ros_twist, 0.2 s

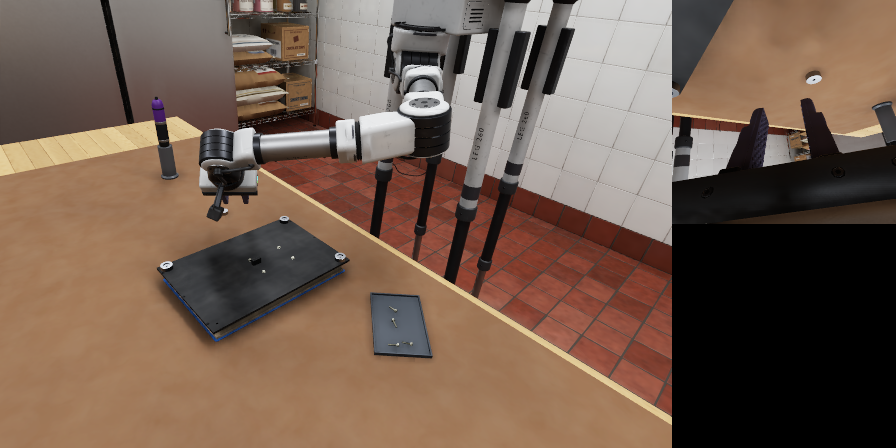R 707 -99 83, -39 -52 -76, 81 -59 0, 34. Base. Camera 1101 641 529, -59 -61 -52, -74 67 6

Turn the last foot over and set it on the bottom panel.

twist: {linear: {x: -0.010, y: -0.204, z: -0.023}, angular: {x: -0.42, y: 0.32, z: -0.16}}
gripper: {position: 0.034}
cmd_vel: {linear: {x: 0.000, y: 0.000}, angular: {z: 0.00}}
